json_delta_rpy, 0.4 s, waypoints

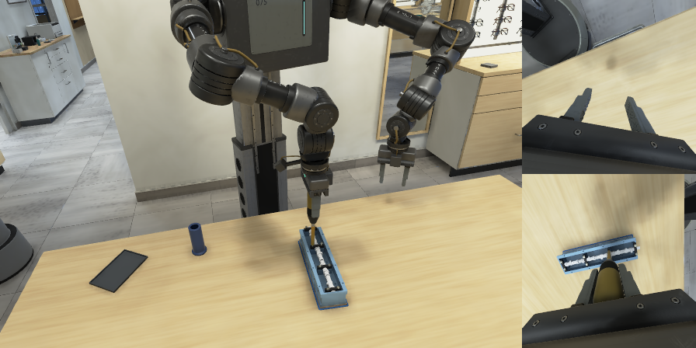R 493 -105 194, 0 0 -100, -95 31 0, 34. L 401 268 116, 0 0 -100, 73 68 0, 60. Base. Camera 1123 -507 744, -80 32 -51, 41 91 -7

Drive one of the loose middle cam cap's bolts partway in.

{"right": {"position": {"x": 0.0, "y": 0.4, "z": 0.5}, "rotation": {"roll": 0.1, "pitch": -0.1, "yaw": 0.0}, "grip": 0.22}, "left": {"position": {"x": 0.0, "y": 0.0, "z": 0.1}}, "base": {"forward": 0.1, "left": 0.0, "turn_left": -0.1}}
